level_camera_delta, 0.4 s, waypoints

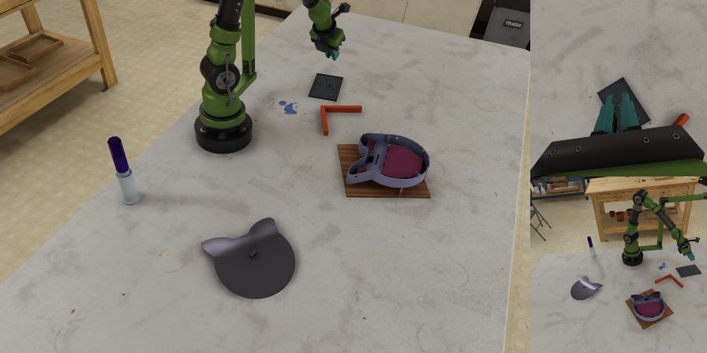R 228 683 1262, 32 85 43, 79 2 -61, 13. Camera 811, 1 70 71, 100 -1 0

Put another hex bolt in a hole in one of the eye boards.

R483582516504493494500
